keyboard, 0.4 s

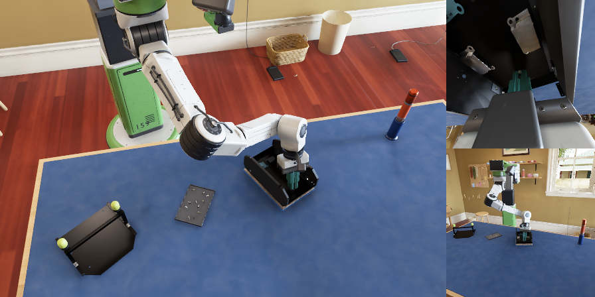R 241 1022 729, 10 96 -28, 95 0 32, 5. Base. Camera 1819, 0 75 66, 100 0 0

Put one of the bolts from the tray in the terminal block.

> r1 z15
